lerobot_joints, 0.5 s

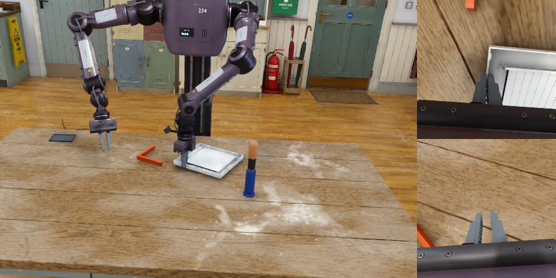R joints 47 76 -103 100 -1 -9 -108, 429 -342 106, 52 24 -82, 43 -90 0, 14. L joints 65 1 -124 69 -49 -14 -134, 384 -13 27, 3 -1 -100, -91 42 -3, 2. Torso joints 888. Base. Camera 1906 156 862, -91 -4 -42, -6 100 4
{"right_j1.pos": 47.2, "right_j2.pos": 76.5, "right_j3.pos": -103.3, "right_j4.pos": 99.6, "right_j5.pos": -0.8, "right_j6.pos": -8.7, "right_j7.pos": -107.9, "right_grip.pos": 13, "left_j1.pos": 65.2, "left_j2.pos": 0.7, "left_j3.pos": -123.8, "left_j4.pos": 69.2, "left_j5.pos": -48.7, "left_j6.pos": -13.7, "left_j7.pos": -133.7, "left_grip.pos": 1, "t1.pos": 888.0, "forward.pos": 0.0, "left.pos": 0.0, "turn_left.pos": 0.0}

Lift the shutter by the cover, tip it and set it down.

{"right_j1.pos": 47.2, "right_j2.pos": 76.4, "right_j3.pos": -103.3, "right_j4.pos": 99.6, "right_j5.pos": -0.9, "right_j6.pos": -8.6, "right_j7.pos": -107.9, "right_grip.pos": 13, "left_j1.pos": 63.7, "left_j2.pos": -1.1, "left_j3.pos": -124.1, "left_j4.pos": 64.5, "left_j5.pos": -49.0, "left_j6.pos": -10.8, "left_j7.pos": -135.3, "left_grip.pos": 0, "t1.pos": 887.9, "forward.pos": 0.0, "left.pos": 0.2, "turn_left.pos": 0.0}
